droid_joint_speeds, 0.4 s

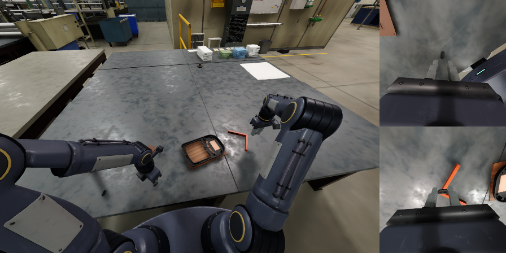R joints 16 33 -20 74 -6 64 -35, 484 -486 107, 1 0 -100, -9 100 0, 28. L joints -23 21 -2 130 -28 41 -3, 318 123 74, 0 0 -100, -73 -68 0, 24. Torso joints 430. Base. Head -9 46. Camera 52 -14 685, 68 -11 -72, -16 -99 0

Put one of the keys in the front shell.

[-0.34, -0.10, 0.23, 0.31, -0.27, -0.07, -0.42, 0.79, 0.00, 0.00, 0.00, 0.00, 0.00, 0.00, 0.00, 0.78, 0.000, 0.000, 0.000, 0.000, 0.00, 0.00]
